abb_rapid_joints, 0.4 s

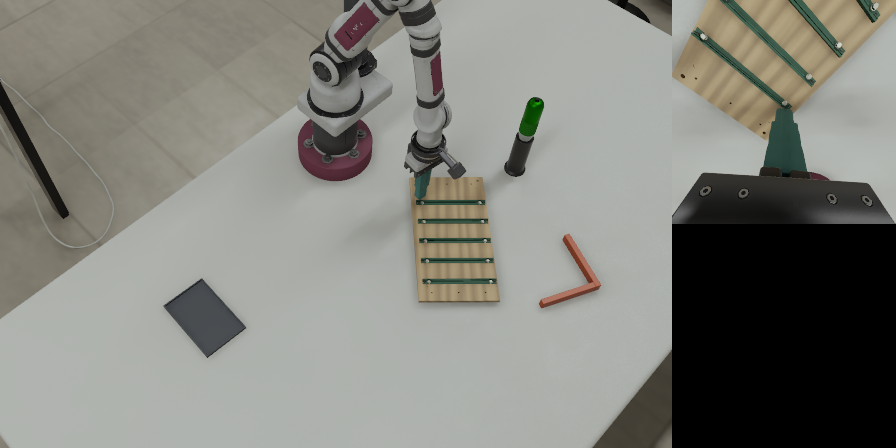R joints -6 23 144 -5 15 -168, 235 26 47, 1 0 -100, -15 -99 0, 0. Camera 769 -769 1345, -39 39 -83, 71 71 0
MoveAbsJ [-6.4,22.6,144.3,-4.5,15.1,-167.8], vmax, fine, tool0;
g_MoveTo 0.0;

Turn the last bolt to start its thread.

MoveAbsJ [-5.9,24.9,142.9,-4.2,14.1,-168.1], vmax, fine, tool0;
g_MoveTo 0.2;
